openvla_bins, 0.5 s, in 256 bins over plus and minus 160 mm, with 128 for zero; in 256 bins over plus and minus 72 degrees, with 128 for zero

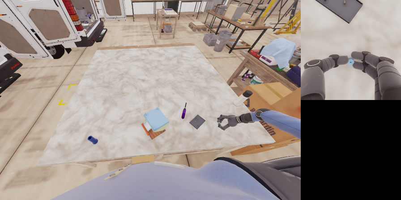R 686 232 1009, -34 36 87, 36 -81 47, 7, tips 0 -17 158, 15 9 158, -15 16 160. Base. Head -4 51. Camera 958, -1 -62 -78

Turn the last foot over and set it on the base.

129 126 126 154 101 156 0 128 128 128 128 128 128 128 127 127 128 128 128 128 128
